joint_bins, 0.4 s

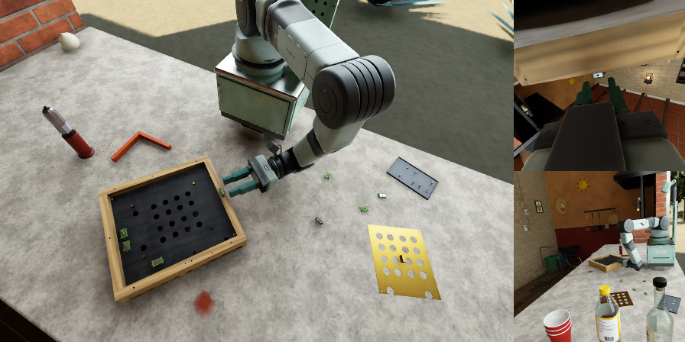R joints -48 81 5 122 -92 96 22, 341 62 86, 80 -60 -2, 60 80 0, 32. Camera 604 231 644, -51 -19 -84, -44 89 6

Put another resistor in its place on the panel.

128 129 128 127 128 128 127 93
